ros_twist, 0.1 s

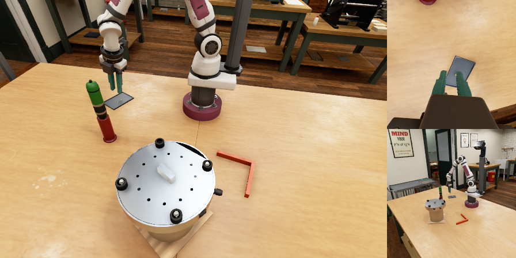R 86 -334 115, -13 -19 -97, -18 -96 21, 19. Camera 715 33 552, -72 -6 -69, -13 99 5

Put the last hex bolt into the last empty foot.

twist: {linear: {x: -0.108, y: -0.047, z: -0.132}, angular: {x: 0.27, y: -0.24, z: -0.60}}
gripper: {position: 0.019}
